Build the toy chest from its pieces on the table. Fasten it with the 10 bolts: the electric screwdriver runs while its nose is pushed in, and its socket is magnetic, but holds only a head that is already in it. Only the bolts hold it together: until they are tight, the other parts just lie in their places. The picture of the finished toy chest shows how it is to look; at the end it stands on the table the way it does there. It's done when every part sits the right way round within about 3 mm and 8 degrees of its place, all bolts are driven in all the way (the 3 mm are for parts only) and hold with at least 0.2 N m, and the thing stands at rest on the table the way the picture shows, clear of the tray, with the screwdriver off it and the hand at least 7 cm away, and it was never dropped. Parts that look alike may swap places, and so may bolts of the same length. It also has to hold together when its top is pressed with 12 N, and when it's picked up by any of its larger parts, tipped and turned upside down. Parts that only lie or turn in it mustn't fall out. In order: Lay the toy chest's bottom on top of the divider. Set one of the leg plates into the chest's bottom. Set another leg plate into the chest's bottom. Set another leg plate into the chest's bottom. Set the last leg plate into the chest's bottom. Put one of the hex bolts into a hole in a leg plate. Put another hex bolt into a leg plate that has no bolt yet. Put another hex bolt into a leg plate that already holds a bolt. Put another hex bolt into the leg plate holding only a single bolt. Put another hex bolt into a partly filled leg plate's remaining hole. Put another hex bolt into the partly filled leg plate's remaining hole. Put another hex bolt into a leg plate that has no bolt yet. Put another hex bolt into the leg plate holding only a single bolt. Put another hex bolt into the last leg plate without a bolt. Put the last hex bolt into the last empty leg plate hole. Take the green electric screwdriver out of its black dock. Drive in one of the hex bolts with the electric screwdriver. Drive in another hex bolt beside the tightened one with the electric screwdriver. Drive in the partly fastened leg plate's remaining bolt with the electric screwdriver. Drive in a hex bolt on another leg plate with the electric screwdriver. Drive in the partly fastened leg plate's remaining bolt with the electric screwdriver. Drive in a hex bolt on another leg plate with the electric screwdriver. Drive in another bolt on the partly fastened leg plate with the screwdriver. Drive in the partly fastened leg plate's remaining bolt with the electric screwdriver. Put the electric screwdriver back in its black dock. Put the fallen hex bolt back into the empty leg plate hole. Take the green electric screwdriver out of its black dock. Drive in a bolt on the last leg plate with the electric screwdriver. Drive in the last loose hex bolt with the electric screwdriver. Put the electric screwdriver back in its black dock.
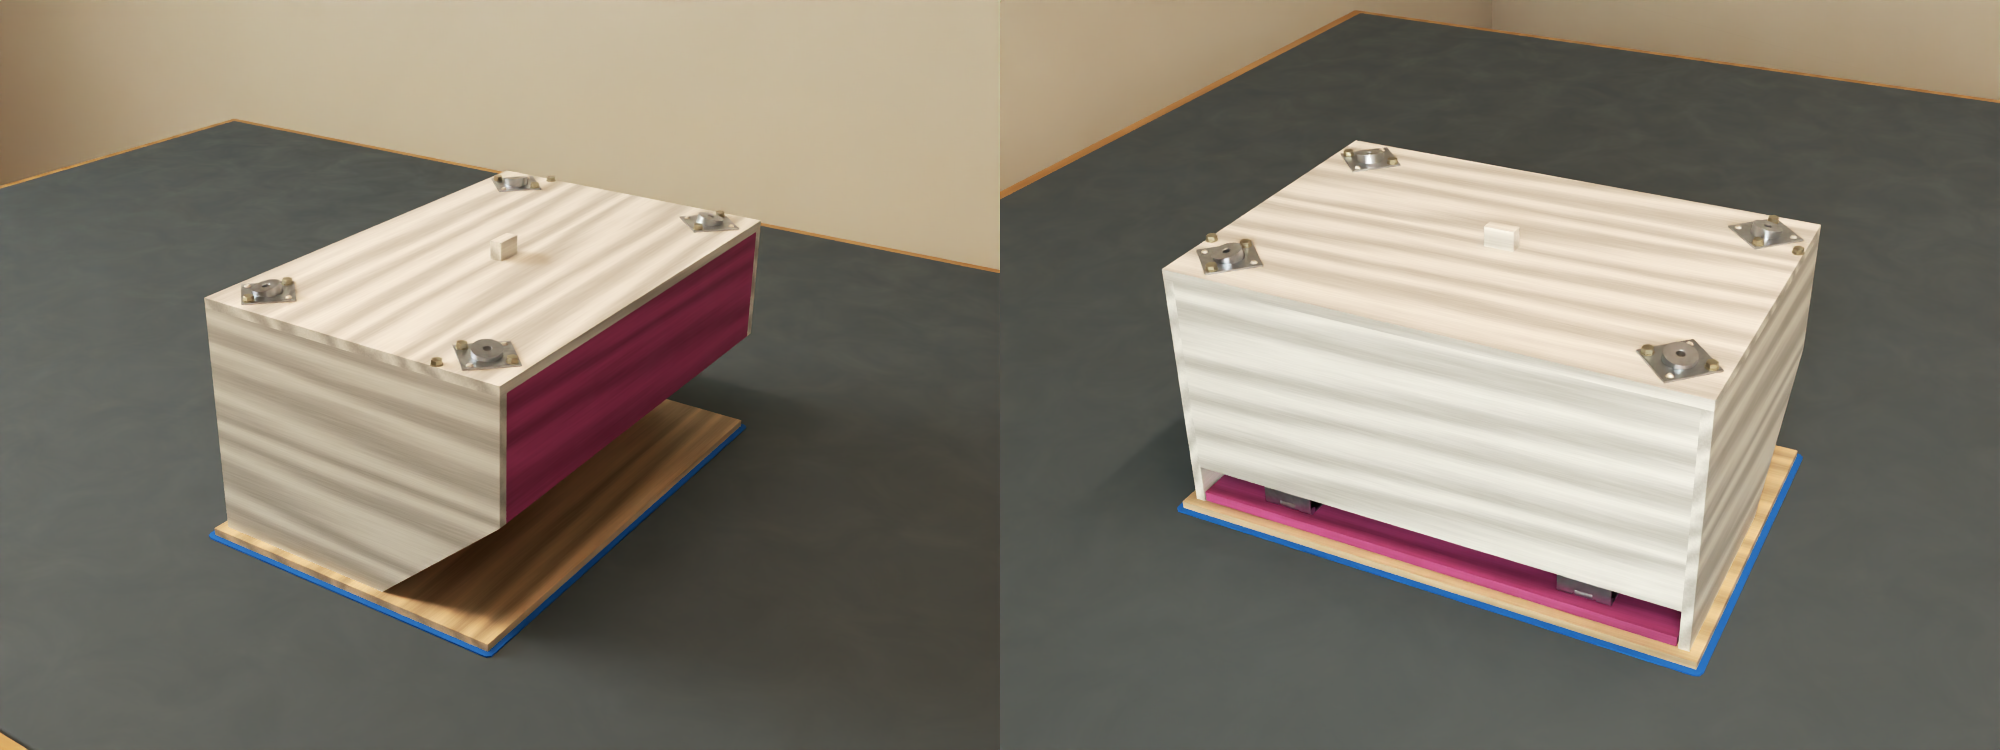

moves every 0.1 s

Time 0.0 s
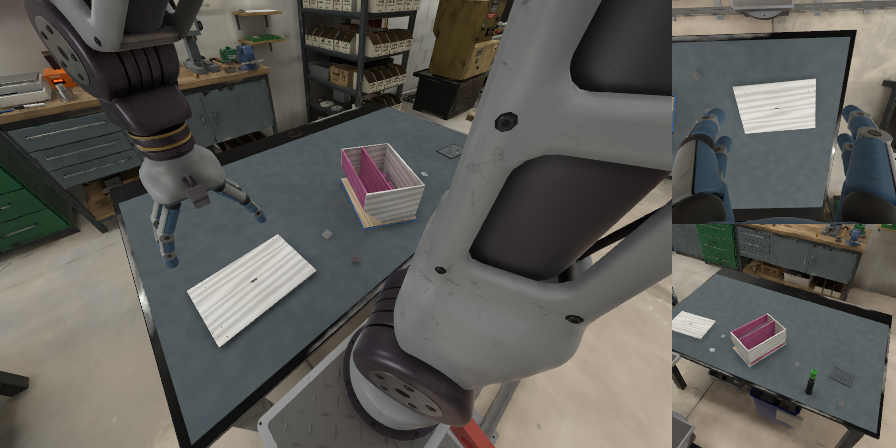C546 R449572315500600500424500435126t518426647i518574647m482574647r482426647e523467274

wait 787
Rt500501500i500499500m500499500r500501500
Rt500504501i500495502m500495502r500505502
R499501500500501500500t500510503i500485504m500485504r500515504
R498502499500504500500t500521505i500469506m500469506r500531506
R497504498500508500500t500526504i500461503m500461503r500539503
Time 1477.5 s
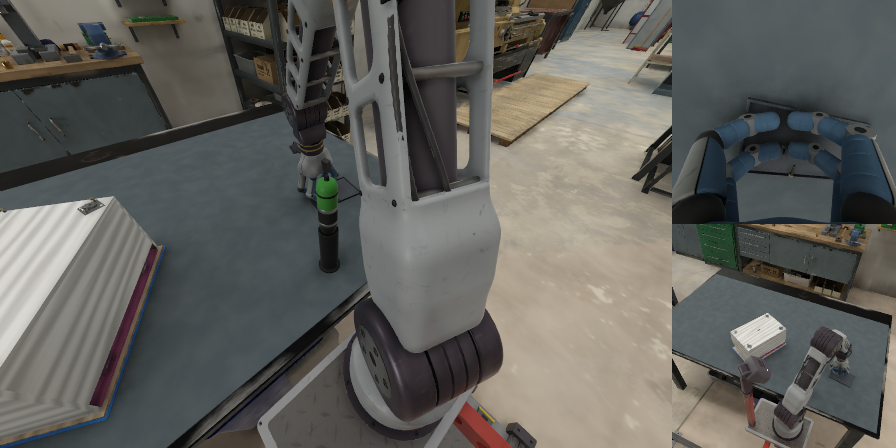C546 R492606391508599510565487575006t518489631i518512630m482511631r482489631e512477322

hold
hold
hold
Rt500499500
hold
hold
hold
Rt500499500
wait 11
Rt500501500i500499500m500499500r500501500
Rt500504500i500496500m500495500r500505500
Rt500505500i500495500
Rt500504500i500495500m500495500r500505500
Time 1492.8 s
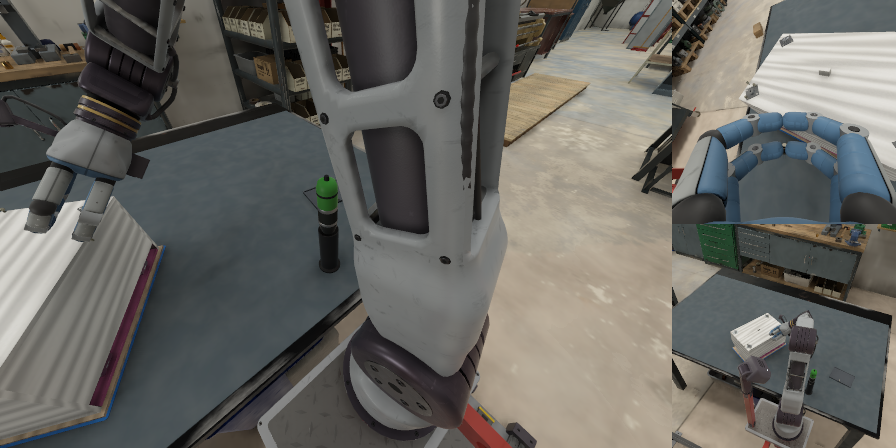C546 R413554300465561429429533563000t518493630i518506630m482509631r482491631e502471297

R467489463493484511500
R466489462493484512500
R465489462493483512500
R465490463492483512500
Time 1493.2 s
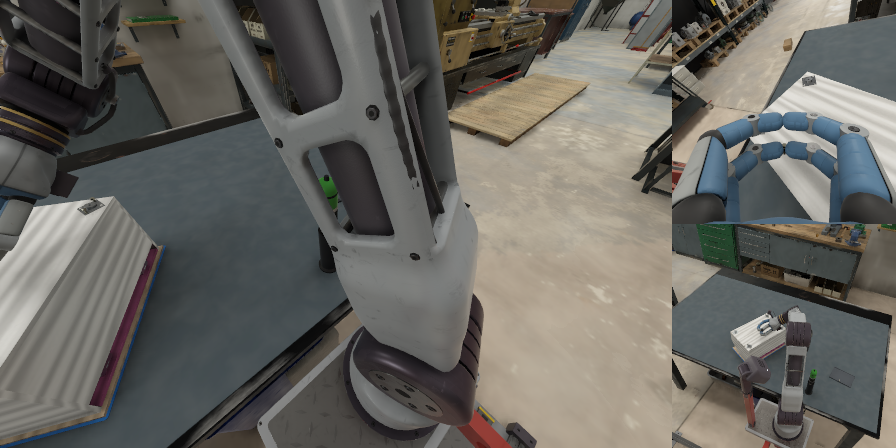C546 R400549285474549417413525542000t518493630i518506630m482509631r482491631e490475298

R466491463492483512500
R467494463492483512500
R467496463492483513500
R468499465492482513500
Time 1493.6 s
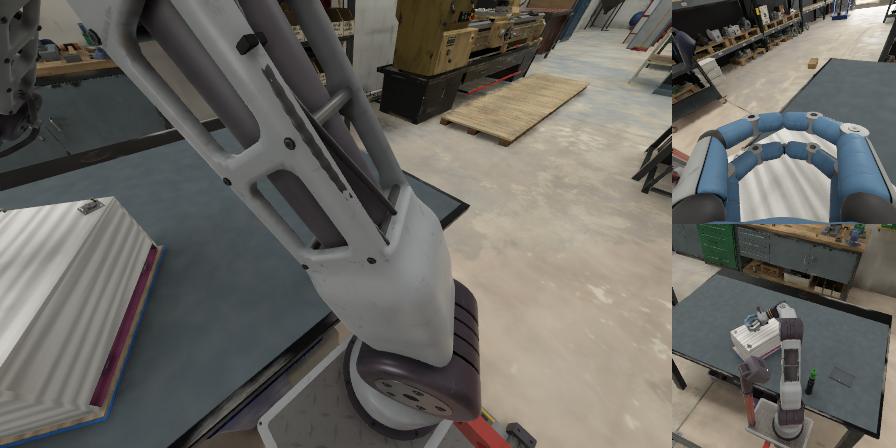C546 R387546269489537408402513517000t518493630i518506630m482509631r482491631e474483298

R470503468492483512500
R473509472493485511500
R478512478494488509500
R485513485496492506500
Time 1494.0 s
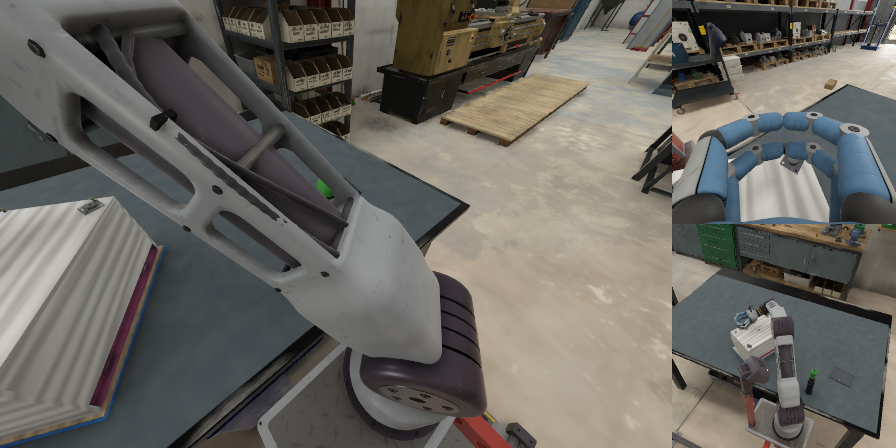C546 R377548258505528404400498494000t518493630i518506630m482509631r482491631e458495296

R491511492
R496507497499499501500
R498504499
hold
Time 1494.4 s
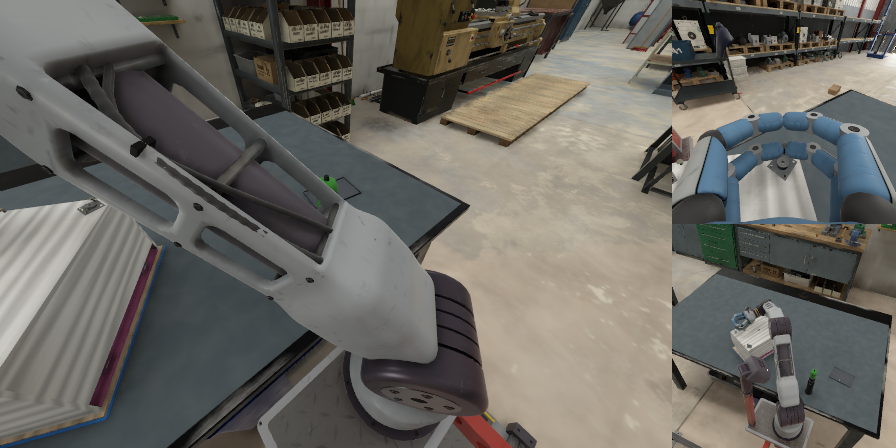C546 R374552256508526404401496491000t518493630i518506630m482509631r482491631e454499296

hold
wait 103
R500502501
R500504502
R499507505
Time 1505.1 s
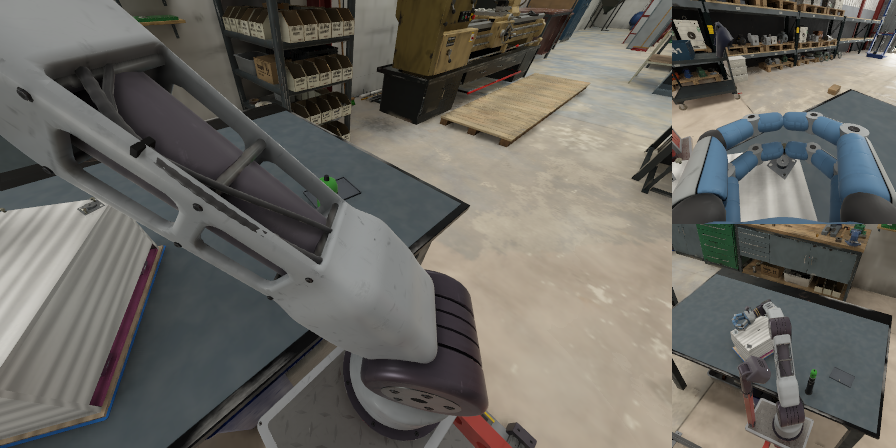C546 R374552256508526404401496491000t518493630i518506630m482509631r482491631e454499296

R499508507500500499500
R499510507
R499509506500501499500
R499508504
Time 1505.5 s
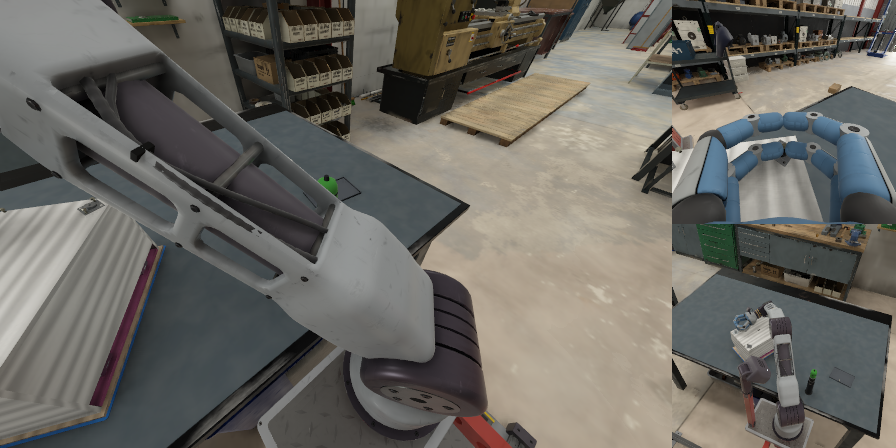C546 R374556258508526404400497491000t518493630i518506630m482509631r482491631e452501297

R500506502
hold
R501502500
hold
